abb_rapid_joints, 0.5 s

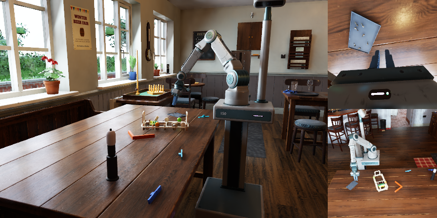R joints 138 40 30 114 -40 20 13, -133 -477 111, -1 -25 -97, 100 -5 0, 14. Torso joints 539. Base. Camera 1695 92 444, -92 -33 -19, -34 94 0
MoveAbsJ [138.0,40.3,29.6,114.0,-40.1,20.0,12.8], vmax, fine, tool0;
g_MoveTo 14.2;
Set_torso [539.0];
Set_base [0.0,0.0,0.0];

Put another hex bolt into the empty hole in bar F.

MoveAbsJ [118.9,41.1,1.9,113.0,-33.2,8.0,42.6], vmax, fine, tool0;
Set_base [-0.1,-0.1,0.0];
